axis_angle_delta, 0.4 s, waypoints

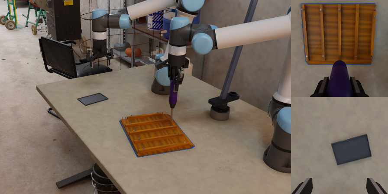R 441 -509 960, 0 0 -100, 99 -17 0, 84. L 315 -14 999, 0 0 -100, -27 -96 0, 36. Camera 1157 988 1547, -51 -75 -43, -83 55 4

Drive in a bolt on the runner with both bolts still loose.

right position: 0.0 0.0 0.0
left position: -0.1 0.1 -0.1; rotation: -0.13 -0.99 0.04 0.2; gripper: 2.6
